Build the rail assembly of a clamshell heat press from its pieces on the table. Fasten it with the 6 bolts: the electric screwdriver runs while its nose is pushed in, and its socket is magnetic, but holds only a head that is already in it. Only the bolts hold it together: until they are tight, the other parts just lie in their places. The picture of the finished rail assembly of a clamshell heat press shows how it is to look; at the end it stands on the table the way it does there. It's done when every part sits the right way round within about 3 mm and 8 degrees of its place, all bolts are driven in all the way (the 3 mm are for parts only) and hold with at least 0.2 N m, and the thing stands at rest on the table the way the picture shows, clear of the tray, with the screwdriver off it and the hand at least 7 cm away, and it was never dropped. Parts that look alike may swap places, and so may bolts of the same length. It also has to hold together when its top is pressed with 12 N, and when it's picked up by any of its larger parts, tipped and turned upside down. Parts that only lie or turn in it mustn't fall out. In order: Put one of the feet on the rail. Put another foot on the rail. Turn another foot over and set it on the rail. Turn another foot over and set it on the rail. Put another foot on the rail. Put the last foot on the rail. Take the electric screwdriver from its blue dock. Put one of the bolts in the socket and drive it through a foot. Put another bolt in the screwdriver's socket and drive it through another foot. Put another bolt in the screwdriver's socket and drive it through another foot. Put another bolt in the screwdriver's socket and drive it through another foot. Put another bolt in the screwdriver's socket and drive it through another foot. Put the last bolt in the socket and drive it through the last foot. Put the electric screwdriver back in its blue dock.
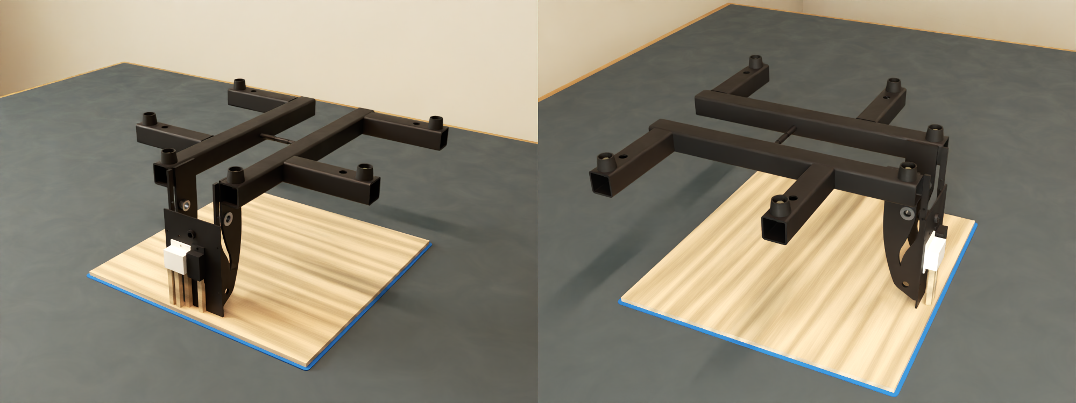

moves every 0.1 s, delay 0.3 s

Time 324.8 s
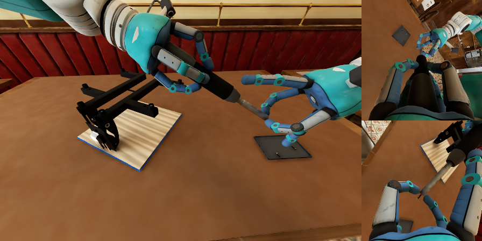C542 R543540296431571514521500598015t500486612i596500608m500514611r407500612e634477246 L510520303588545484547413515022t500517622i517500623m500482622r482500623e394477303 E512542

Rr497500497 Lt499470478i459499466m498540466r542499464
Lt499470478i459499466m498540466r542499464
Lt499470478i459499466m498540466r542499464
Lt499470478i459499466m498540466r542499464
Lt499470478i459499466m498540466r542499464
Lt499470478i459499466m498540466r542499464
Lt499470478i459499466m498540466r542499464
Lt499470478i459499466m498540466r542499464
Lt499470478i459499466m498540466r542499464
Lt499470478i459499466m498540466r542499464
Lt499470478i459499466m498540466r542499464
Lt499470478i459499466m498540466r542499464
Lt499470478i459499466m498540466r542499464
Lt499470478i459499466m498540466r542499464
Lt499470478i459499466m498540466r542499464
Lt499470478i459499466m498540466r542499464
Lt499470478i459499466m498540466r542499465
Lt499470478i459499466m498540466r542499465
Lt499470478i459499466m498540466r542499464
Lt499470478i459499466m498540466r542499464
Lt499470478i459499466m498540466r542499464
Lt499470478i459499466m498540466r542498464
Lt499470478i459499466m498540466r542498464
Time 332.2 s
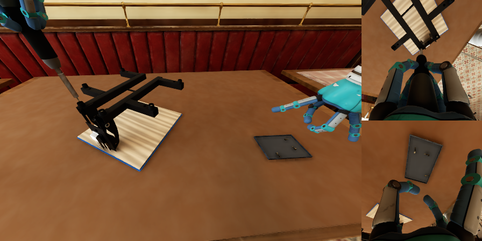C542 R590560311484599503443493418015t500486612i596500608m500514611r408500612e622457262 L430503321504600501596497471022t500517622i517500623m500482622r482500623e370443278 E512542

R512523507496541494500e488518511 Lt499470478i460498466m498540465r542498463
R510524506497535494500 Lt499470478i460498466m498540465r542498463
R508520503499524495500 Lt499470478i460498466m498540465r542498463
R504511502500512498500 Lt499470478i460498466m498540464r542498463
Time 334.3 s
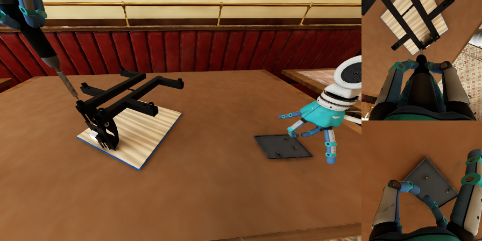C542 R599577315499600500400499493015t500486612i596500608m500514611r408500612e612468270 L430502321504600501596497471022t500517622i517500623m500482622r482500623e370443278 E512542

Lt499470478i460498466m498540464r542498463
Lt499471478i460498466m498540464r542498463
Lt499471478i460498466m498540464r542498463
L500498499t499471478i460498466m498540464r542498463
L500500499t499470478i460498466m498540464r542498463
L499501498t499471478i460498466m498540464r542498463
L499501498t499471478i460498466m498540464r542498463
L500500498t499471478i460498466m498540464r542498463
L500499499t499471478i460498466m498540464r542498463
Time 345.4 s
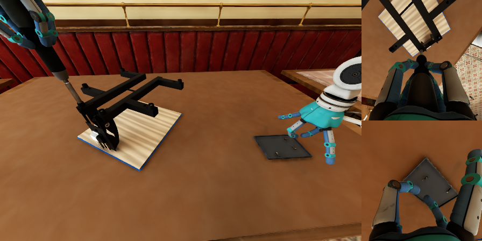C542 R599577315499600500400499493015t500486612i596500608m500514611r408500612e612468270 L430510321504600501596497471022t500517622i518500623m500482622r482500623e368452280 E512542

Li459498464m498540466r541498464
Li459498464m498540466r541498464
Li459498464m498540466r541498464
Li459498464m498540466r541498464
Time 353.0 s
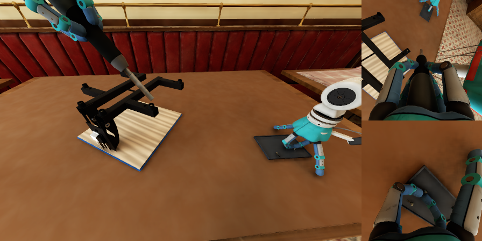C542 R599589313500600500400500493000t500494611i596500608m500506611r408500612e611478270 L466505312565575487572434481022t500517622i518500623m500482622r482500623e369460282 E512542

Ri497500503r500500499 L534512492495499484500i458498463m499539468r541498465
Ri495500504r502500501 L530512492496499487500i458498463m499539468r541498465
Ri495500504m500496497r505500504 L525511492497500490500i458498463m499539468r541498465
Rr503500502 L518507494499500494500i458498463m499539468r541498465e509515507
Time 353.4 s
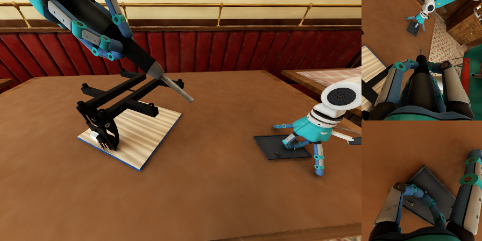C542 R599589313500600500400500493000t500495610i595500610m500506610r407500611e611478270 L480510308582555483554417488022t500517622i518500623m500482622r482500623e372472286 E512542

Ri496500503r503500502 L512503496500500497500i458498463m499539468r541498465
Rt500503498i495500503m500495496r504500503 L506500497500500499500i458498463m499539468r541498465
Rt500504498i495500503m500494496 Li458498463m499539468r541498465
Rt500504497i494500504m500493495 Li458498463m499539468r541498465
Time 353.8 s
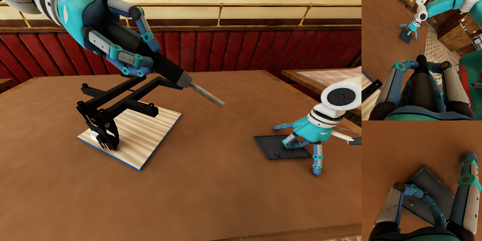C542 R599589313500600500400500493000t500495610i590500613m500506610r410500613e611478270 L489514306587546482545411490022t500517622i518500623m500482622r482500623e376479289 E512542

Rt500505497m500492495r506500504 Li458498463m499539468r541498465
Rt500505496m500491493 Li458498463m499539468r541498465
Rt500506496i494500504m500490493 Li458498463m499539468r541498465
Rt500507495m500489492 Li458498463m499539468r541498465
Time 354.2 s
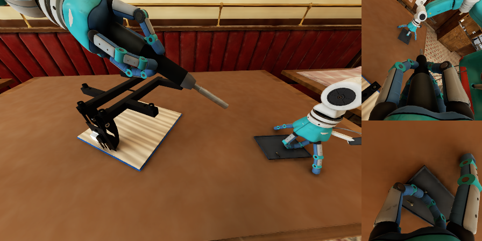C542 R599589313500600500400500493000t500495610i588500615m500506610r411500614e611478270 L490515305587546482545411490022t500517622i518500623m500482622r482500623e376480290 E512542

Rm500489491r506500504 Li458498463m499539468r541498465
Rm500488491 Li458498463m499539468r541498465
Li458498463m499539468r541498465
Li458498463m499539468r541498465
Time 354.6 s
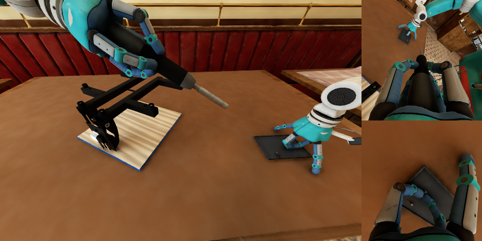C542 R599589313500600500400500493000t500495610i588500615m500506610r412500615e611478270 L489515305587546482545411490022t500517622i518500623m500482622r482500623e376480290 E512542

Li458498463m499539468r541498465
Li458498463m499539468r541498465
Li458498463m499539468r541498465
Li458498463m499539468r541498465
Li458498462m499539468r541498464
Li458498462m499539468r541498464
Li458498462m499539468r541498464
R500495498 Li458498463m499539468r541498465
R500489498 Li458498462m499539468r541498464
R496479498500493501500i494500503r506500503 Li458498462m499539468r541498464
R490469497501483503500i494500503r505500503 Li458498462m499539468r541498464
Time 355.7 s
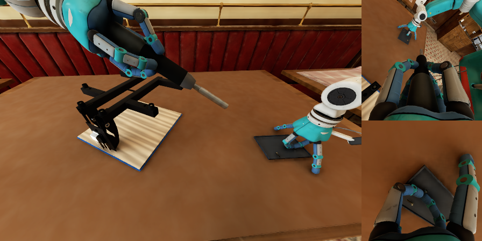C542 R599589313500600500400500493000t500495611i587500616m500506611r413500616e611477270 L489515305587546482545411490022t500517622i518500623m500482622r482500623e376480290 E512542

R486468496502472505500i494500503r505500502 Li458498462m499539468r541498465
R484472494503462506500i495500503r504500502 Li458498462m499539468r541498465
R482477493504457507500 Li458498462m499539468r541498464
R482479494506457507500r502500501 Li458498462m499539468r541498464
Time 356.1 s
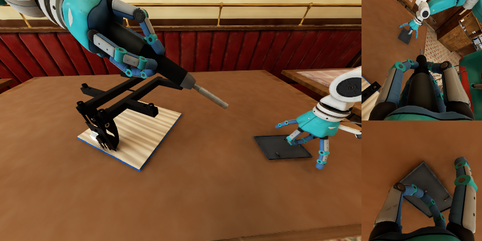C542 R596579312497600501403497475000t500495611i580500620m500506611r420500620e615469268 L489515305587546482545411490022t500517622i518500623m500482622r482500623e376480289 E512542

R483480494507457506500 Li458498462m499539468r541498465
R484481494509457506500 Li458498462m499539468r541498465
R484483494510457506500 Li458498462m499539468r541498465
R484484494511458506500 Li458498462m499539468r541498465
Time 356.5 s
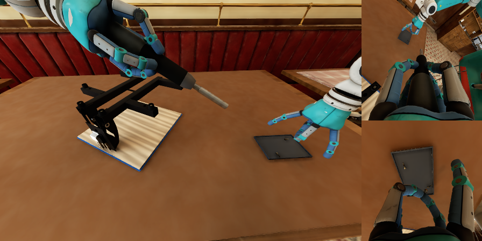C542 R589570310486599503437493423000t500495611i576500622m500506611r424500621e621465263 L489515305587546482545411490022t500517622i518500623m500482622r482500623e376480289 E512542

R485484494512458505500 Li458498462m499539468r541498464
R485484494513458505500 Li458498462m499539468r541498464
R485484494514458505500 Li458498462m499539468r541497465
R485485495516459505500 Li458498462m499539468r541497465
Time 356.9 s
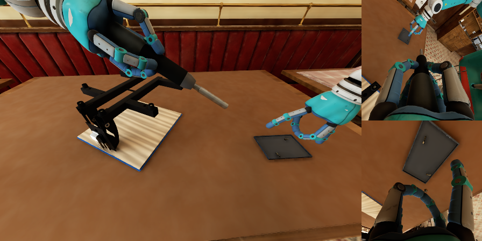C542 R581563308475597505496505400000t500495611i576500622m500506611r424500622e626465258 L489515305587546482545411490022t500517622i518500623m500482622r482500623e376480289 E512542

R485486495517459504500 Li458498462m499539468r541497465
R485485495518459504500 Li458498462m499539468r541497464
R484485494519460504500e506502492 Li458498462m499539468r541497464
R484486494521461504500 Li458498462m499539468r541497464
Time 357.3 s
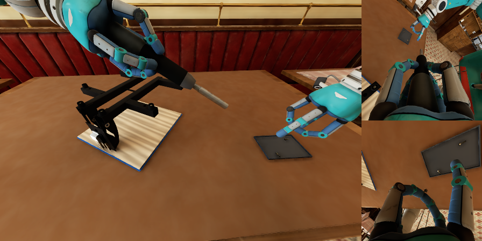C542 R575557306464593508554527420000t500495611i576500622m500506611r424500622e630467253 L489515305587546482545411490022t500517622i518500623m500482622r482500623e376480289 E512542

R484486494522461503500 Li458498462m499539468r541497465
R485485494522462503500 Li458498462m499539468r541497465
R484486494523463503500 Li458498462m499539469r541497465
R483486494525463503500 Li458498462m499539469r541497465
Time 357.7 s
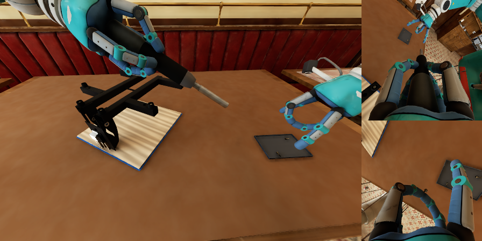C541 R569551300454588510584547474000t500495611i576500622m500506611r424500622e633468244 L491515302587546481545411490022t500517622i518500623m500482622r482500623e377480288 E512542

R482487493526464502500 Li458498462m499539468r541497464
R482487493527465502500e503506495 Li458498462m499539468r541497464
R480487492528465502500 Li458498462m499539468r541497464e501498500
R478488491529466502500 Li458498462m499539469r541497465
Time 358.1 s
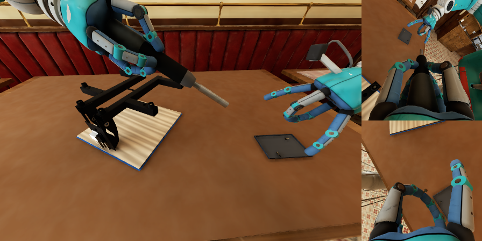C541 R562546298444582512579548539000t500495611i576500622m500506611r424500622e635472241 L491514302587546481545411489022t500517622i518500623m500482622r482500623e377480288 E512542

R476491491528469502500 Li458498462m499539469r541497465
R476494490526472501500 Li458498462m499539469r541497465
R480494493519481501500 Li458498462m499539468r541497464
R486496494509491501500 Li458498462m499539468r541497464
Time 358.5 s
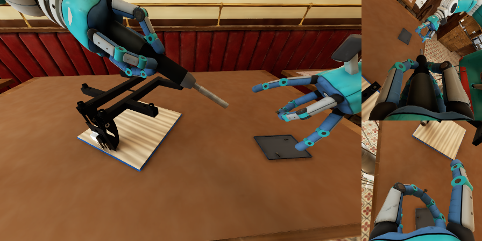C542 R551541298435575514543521588000t500495611i576500622m500506611r424500622e635476244 L489515305587546482545411490022t500517622i518500623m500482622r482500623e376480289 E512542

R492497496 Li458498462m499539469r541497465
Li458498462m499539469r541497465
R500498499500500500500 Li458498462m499539469r541497465
Li458498462m499539469r541497465
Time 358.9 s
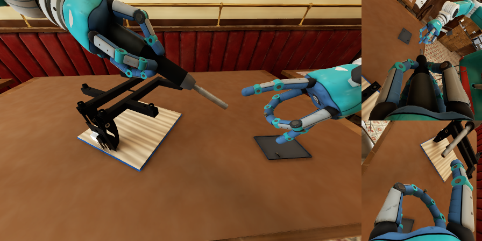C542 R543540296431571515521500598000t500495611i576500622m500506611r424500622e634478245 L489515305587546482545411490022t500517622i518500623m500482622r482500623e376480289 E512542

Li458498462m499539469r541497465
Li458498462m499539469r541497465
Li458498462m499539469r541497465
Li458498462m499539469r541497465
Li458498462m499539469r541497465
Li458498462m499539469r541497465
Rm500488490 Li458498462m499539469r541497465
Li458498462m499539469r541497465
Li458498462m499539469r541497465
Li458498462m499539469r541497465
Li458498462m499539469r541497465
Li458498462m499539469r541497465
Li458498462m499539469r541497465
Li458498461m499539468r541497464
Li458498461m499539468r541497464
Li458498462m499539469r541497465
Li458498462m499539469r541497465
Li458498462m499539469r541497465
Li458498461m499539468r541497464
Li458498461m499539468r541497464
Li458498462m499539469r541497465
Li458498462m499539469r541497465
Li458498462m499539469r541497465
Li458498461m499539468r541497464
Li458498461m499539468r541497464
Li458498462m499539469r541497465
Li458498462m499539469r541497465
Li458498462m499539469r541497465
Li458498461m499539468r541497464
Li458498461m499539468r541497464
Li458498461m499539468r541497464
Li458498461m499539468r541497464
Li458498461m499539468r541497464
Li458498461m499539468r541497464
Li458498461m499539468r541497464
Li458498461m499539468r541497464
Li458498461m499539468r541497464
Li458498461r541497464
Li458498461r541497464
Li458498461r541497464
Li458498461r541497464
Li458498461r541497464
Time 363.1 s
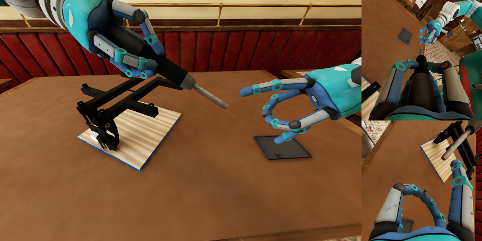C542 R543540296431571515521500598000t500495611i576500622m500506611r424500622e634478245 L489515305587546482545411490022t500517622i518500623m500482622r482500623e376480289 E512542

L505498499i458498461r541497464
L513498499501500499500i458498461r541497464
L522499499i458498461r541497464
L528500498502501499500i458498461m499539469r541497465
L527501497i458498461m499539469r541497465
L522502496i458498461r541497464
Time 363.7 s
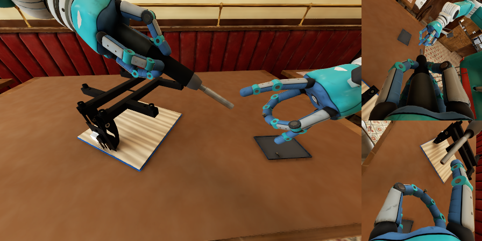C542 R543540296431571515521500598000t500495611i576500622m500506611r424500622e634478245 L495515305587546482544411489022t500517622i518500623m500482622r482500623e380481293 E512542

L516502496i458498461r541497464
L511501497i458498461r541497464
L506499498i458498461r541497464
Li458498461m499539469r541497465
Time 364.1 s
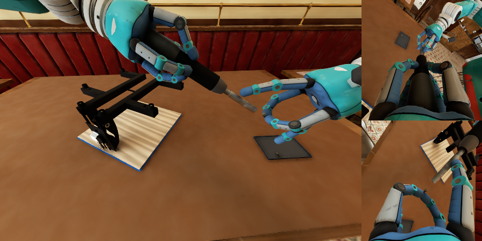C542 R543540296431571515521500598000t500495611i576500622m500506611r424500622e634478245 L505517304587545482544411488022t500517622i518500623m500482622r482500623e388482299 E512542

Li458498461m499539469r541497465
Li458498461r541497464
Li458498461r541497464
Li458498461r541497464
Li458498461r541497465
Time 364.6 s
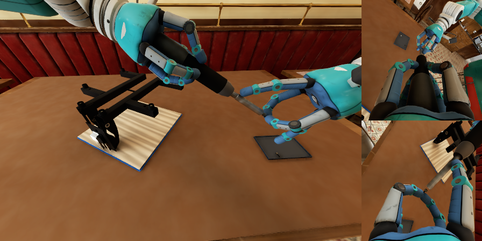C542 R543540296431571515521500598000t500495611i576500622m500506611r424500622e634478245 L507518304587545482544411488022t500517622i518500623m500482622r482500623e390482300 E512542

Li458498461r541497465
Li458498461r541497465
Li458498461r541497465
Li458498461r541497465
Li458498461r541497465
Li458498461r541497465
Li458498461r541497465
L500498499i458498461r541497465
L502499498i458498461r541497465
L503499498i458498461r541497465
L502498498i458498461r541497465
L501498499i458498461r541497465
Li458497461r541497465
L501498499i458497461r541497465
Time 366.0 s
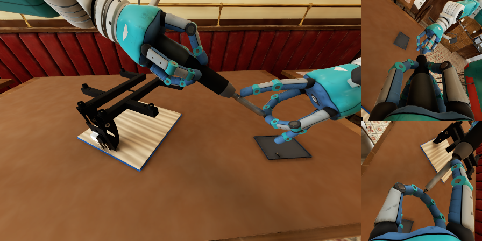C542 R543540296431571515521500598000t500495611i576500622m500506611r424500622e634478245 L508518304587545482544411488022t500517622i518500623m500482622r482500623e391482300 E512542

Li458497461r541497465
L501497499i458497461r541497465
Li458497461r541497465
Li458497461r541497465
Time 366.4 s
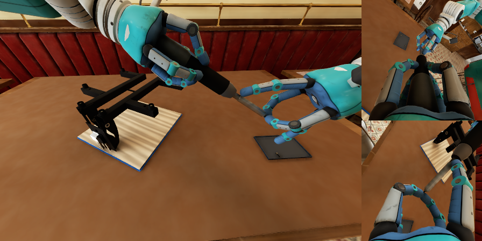C542 R543540296431571515521500598000t500495611i576500622m500506611r424500622e634478245 L508518303587545482544411488022t500517622i518500623m500482622r482500623e391482301 E512542

Li458497461r541497465
Li458497461r541497465
Li458497461r541497465
Li458497461r541497465
Li458497461r541497465
Li458497461r541497465
Li458497461r541497465
Li458497461r541497465
L501498499i458497461r541497465
L502499499i458497461r541497465
L502500498i458497461r541497465
L503500498i458497461r541497465
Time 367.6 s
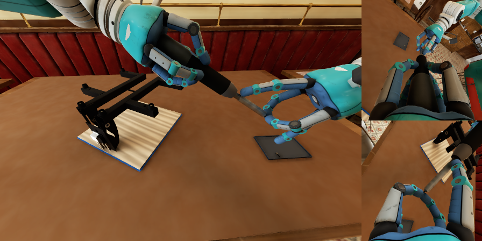C542 R543540296431571515521500598000t500495611i576500622m500506611r424500622e634478245 L508518303587545482544411488022t500517622i518500623m500482622r482500623e391482301 E512542

R499497499 L503500498i458497461r541497465
L503500498i458497461r541497465
Rm500488489 L503500498i458497461r541497465
L503500498i458497461r541497465
